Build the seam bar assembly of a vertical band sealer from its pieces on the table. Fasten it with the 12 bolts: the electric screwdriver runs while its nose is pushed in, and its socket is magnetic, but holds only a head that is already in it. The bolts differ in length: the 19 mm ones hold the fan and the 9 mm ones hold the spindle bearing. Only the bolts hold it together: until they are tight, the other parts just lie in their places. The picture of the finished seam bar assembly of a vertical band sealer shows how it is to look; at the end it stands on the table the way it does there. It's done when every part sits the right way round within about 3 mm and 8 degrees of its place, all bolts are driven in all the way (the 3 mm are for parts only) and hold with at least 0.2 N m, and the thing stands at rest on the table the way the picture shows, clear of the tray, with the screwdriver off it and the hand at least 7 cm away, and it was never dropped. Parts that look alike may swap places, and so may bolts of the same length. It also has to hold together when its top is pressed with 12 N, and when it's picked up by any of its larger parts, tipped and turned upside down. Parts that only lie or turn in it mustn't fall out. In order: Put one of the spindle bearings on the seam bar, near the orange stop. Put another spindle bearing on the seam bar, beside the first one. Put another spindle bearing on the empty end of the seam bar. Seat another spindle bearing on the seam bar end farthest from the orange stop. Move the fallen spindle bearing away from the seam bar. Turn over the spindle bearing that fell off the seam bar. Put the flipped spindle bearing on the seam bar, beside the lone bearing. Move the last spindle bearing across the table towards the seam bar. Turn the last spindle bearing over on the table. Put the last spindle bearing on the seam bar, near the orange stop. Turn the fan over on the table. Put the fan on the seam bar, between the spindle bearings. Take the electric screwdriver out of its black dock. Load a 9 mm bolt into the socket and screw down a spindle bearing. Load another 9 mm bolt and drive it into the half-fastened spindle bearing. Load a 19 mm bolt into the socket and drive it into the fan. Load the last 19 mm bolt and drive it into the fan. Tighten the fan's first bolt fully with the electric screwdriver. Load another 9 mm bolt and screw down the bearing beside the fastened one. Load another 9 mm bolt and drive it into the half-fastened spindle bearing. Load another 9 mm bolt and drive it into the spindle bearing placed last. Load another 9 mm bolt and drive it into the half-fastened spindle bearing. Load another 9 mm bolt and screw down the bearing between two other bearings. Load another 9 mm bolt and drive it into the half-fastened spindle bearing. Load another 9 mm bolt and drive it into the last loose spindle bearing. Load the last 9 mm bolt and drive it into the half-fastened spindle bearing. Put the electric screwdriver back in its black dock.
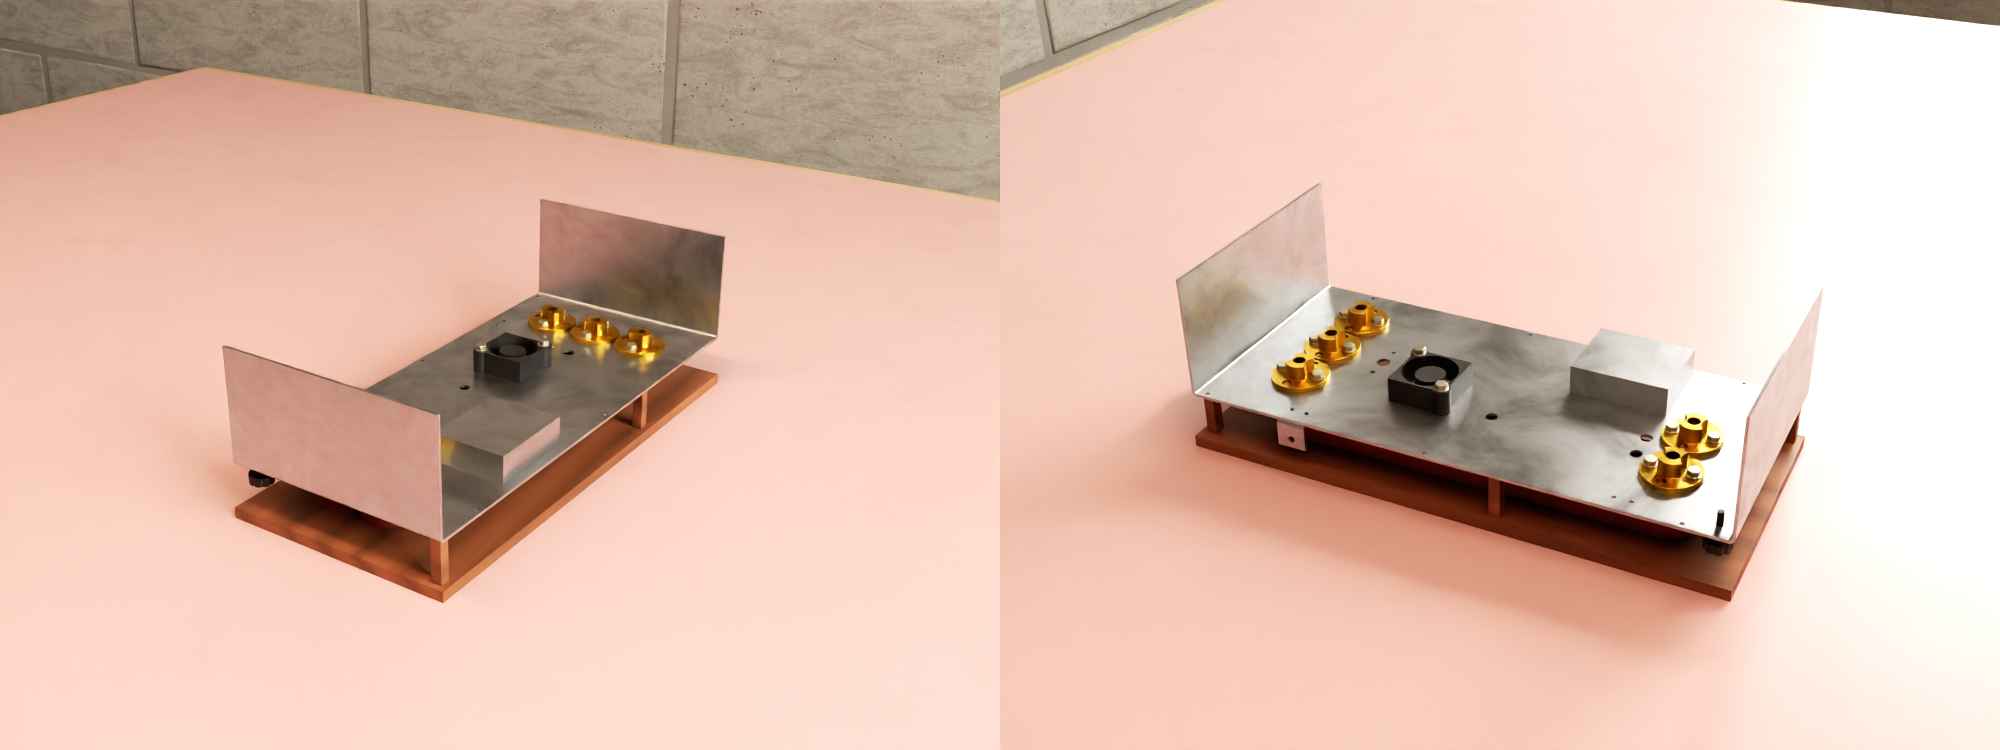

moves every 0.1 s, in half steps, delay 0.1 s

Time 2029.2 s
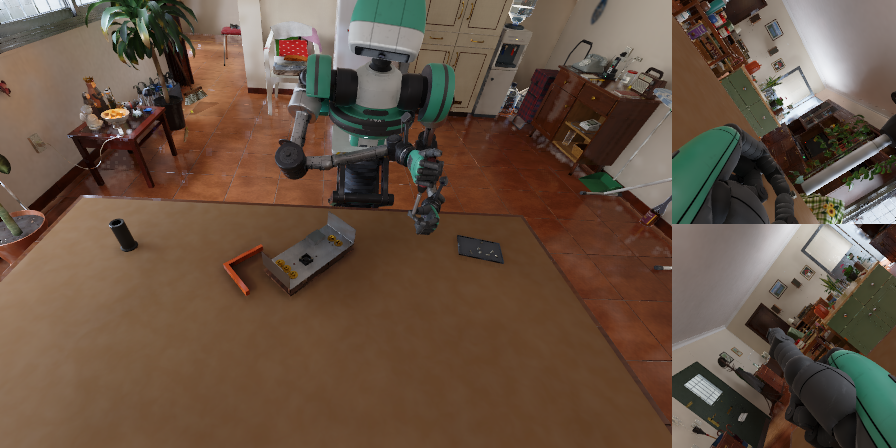C542 R590606421588491454453488413000t566594580i522537569m505532558r489529555l472536568e479635466 L575655427412479458456505590000t518461606i519448608m507456568r490459561l479460555e613663552

L499496502504490505500m500500497l501499498
L497496501501496503500m500500497r500499497l500499498
L499496502l500500498
L499494502m500499498r500499498l500500498
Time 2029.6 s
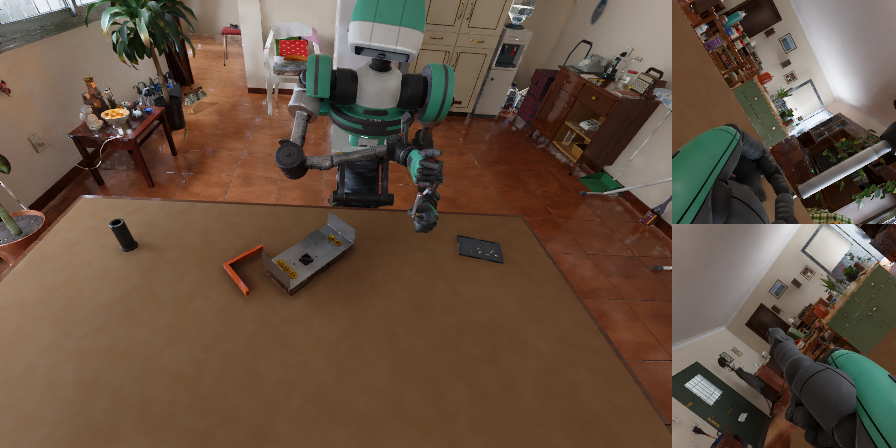C542 R590606421588491454453488413000t566594580i522537569m505532558r489529555l472536568e479635466 L575655427415477452451502587000t518460606i519448608m507456564r490458558l479459553e609662554

L500494500r500499498l500499498
L498494499
hold
L500498500500498500500i501506496
